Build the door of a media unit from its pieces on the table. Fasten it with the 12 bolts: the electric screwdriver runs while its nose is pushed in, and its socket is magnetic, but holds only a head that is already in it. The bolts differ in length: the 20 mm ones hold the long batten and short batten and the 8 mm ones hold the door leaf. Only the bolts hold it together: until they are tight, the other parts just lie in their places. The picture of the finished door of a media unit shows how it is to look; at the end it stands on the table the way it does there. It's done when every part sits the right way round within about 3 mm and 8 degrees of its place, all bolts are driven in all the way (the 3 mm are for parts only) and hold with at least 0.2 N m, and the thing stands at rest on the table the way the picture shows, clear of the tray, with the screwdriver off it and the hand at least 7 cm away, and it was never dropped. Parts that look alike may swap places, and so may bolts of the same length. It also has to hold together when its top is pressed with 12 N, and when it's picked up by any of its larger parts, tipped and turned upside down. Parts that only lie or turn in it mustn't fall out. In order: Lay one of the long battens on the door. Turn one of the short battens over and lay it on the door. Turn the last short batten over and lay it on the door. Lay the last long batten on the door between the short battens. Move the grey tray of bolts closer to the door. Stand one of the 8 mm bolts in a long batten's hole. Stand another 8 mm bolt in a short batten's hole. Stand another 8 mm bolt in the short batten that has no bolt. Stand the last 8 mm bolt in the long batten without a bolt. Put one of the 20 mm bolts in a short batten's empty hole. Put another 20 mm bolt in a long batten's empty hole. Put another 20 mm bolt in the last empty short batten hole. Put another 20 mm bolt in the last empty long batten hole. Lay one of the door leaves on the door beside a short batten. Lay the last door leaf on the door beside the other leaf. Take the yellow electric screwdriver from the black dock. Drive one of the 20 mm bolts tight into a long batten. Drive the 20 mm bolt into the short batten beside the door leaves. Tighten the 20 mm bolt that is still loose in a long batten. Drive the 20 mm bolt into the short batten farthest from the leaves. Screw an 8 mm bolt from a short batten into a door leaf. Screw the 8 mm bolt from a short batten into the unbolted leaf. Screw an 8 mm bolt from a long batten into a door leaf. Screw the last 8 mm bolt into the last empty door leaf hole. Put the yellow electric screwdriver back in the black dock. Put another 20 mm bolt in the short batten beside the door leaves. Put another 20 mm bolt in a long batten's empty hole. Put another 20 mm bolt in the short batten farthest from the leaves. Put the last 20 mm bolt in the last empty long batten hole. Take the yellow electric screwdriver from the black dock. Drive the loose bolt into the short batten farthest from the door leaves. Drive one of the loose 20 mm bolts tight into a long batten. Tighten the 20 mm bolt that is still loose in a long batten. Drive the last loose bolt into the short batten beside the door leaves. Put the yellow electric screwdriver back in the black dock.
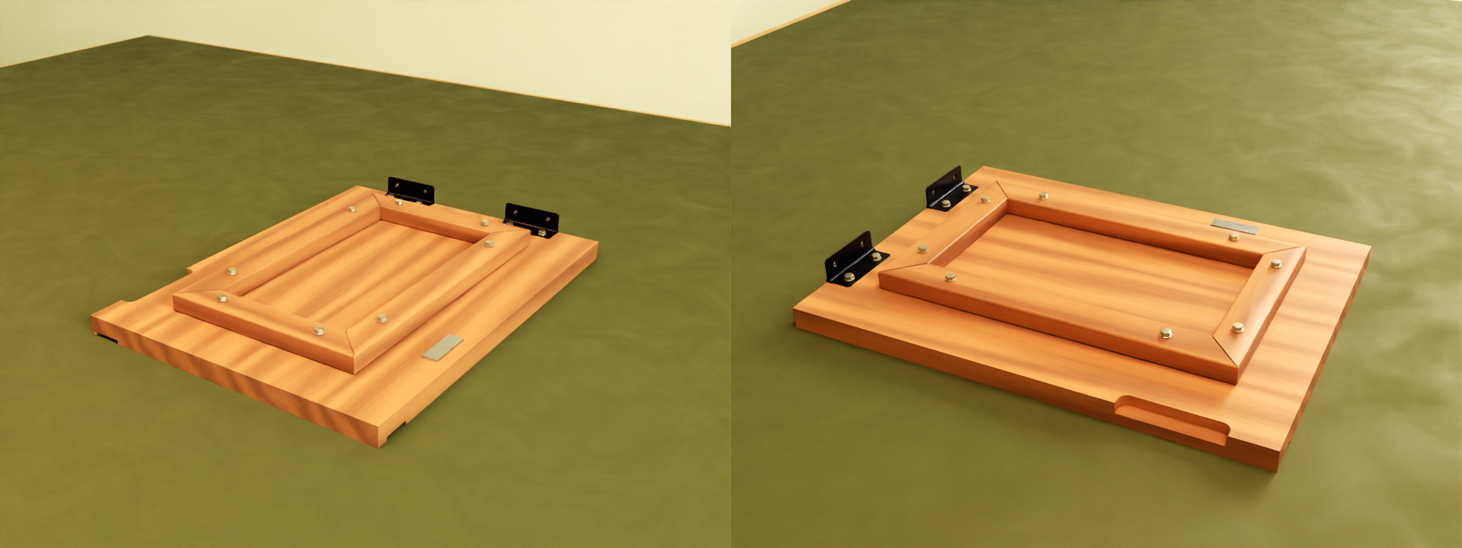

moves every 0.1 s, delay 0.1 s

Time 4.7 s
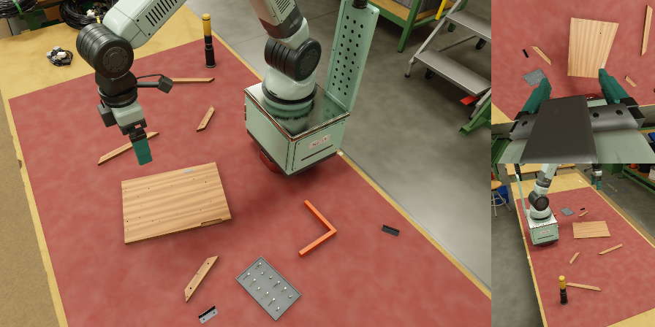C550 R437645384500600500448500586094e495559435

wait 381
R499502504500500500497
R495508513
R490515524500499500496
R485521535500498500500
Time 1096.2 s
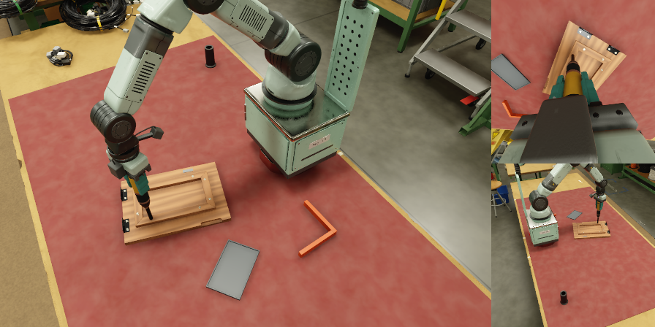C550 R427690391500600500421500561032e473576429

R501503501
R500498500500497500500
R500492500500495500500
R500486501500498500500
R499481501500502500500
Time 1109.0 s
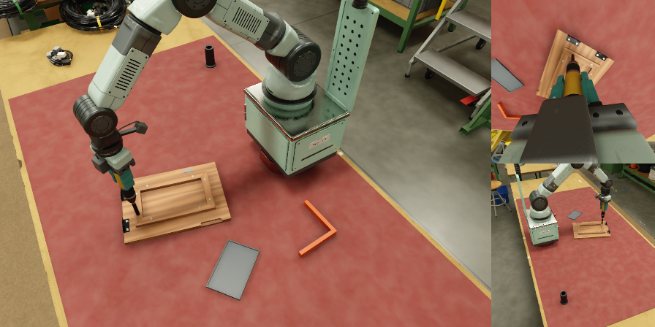C550 R417689394500600500420500561032e468579431

hold
hold
R500504500
hold
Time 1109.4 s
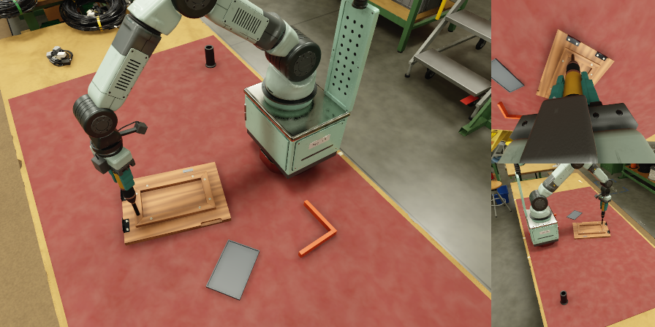C550 R417689394500600500420500561032e468580431

hold
hold
hold
R500504501
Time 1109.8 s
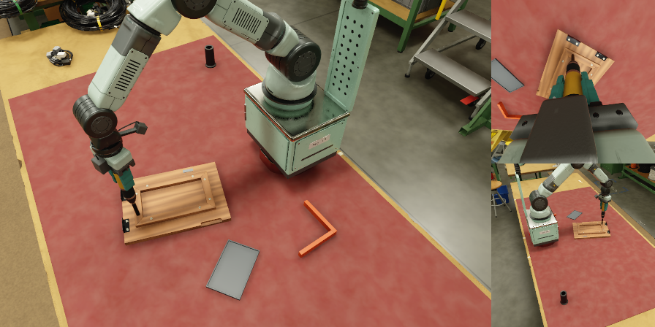C550 R417689394500600501420500561032e468580431

hold
hold
R501504500
hold
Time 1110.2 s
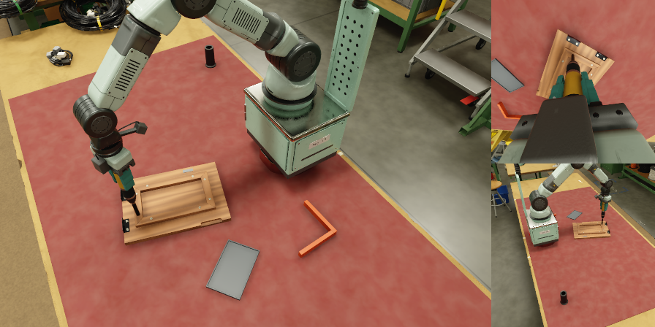C550 R417689394500600500420500561032e468580431

hold
hold
hold
R500504500
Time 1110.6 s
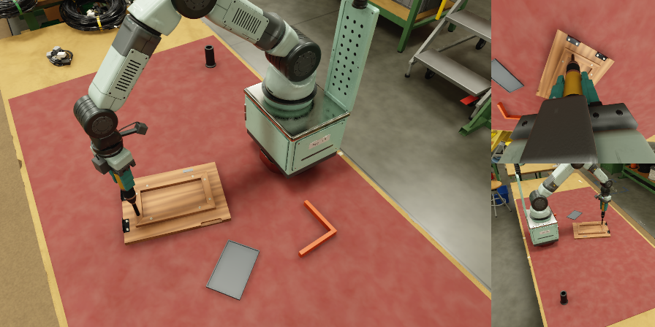C550 R417690394500600500420500561032e468580431

hold
hold
hold
R500504500
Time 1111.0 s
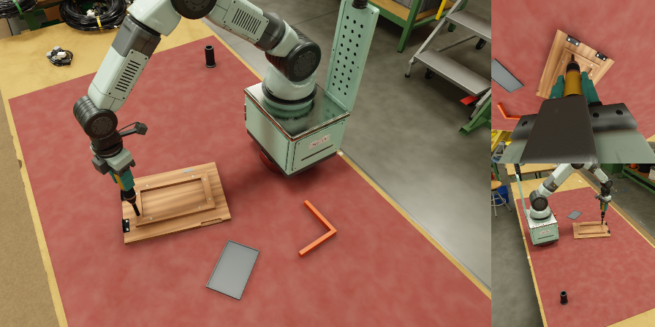C550 R417690394500600500420500561032e468580431

hold
hold
R501504501
hold
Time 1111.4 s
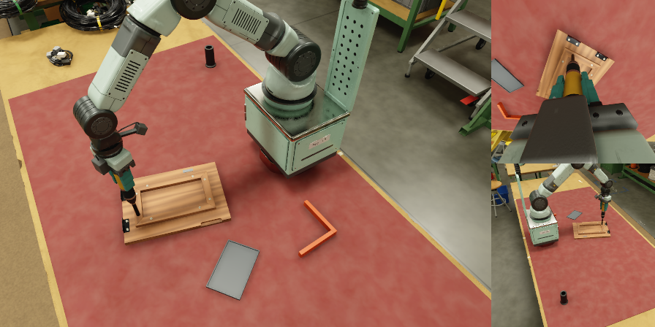C550 R417690394500600501420500561032e468580431

R500504500
R500504500
hold
hold
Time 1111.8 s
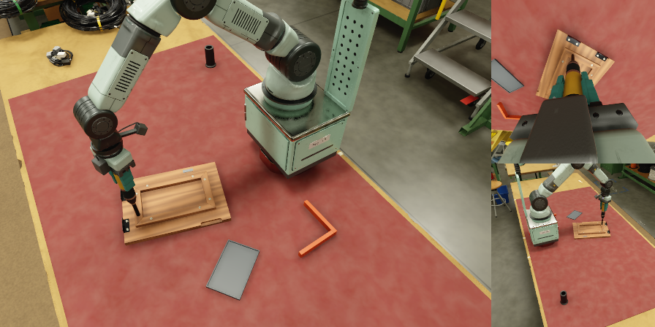C550 R417690394500600500420500561032e468580431

hold
R500505500
hold
hold
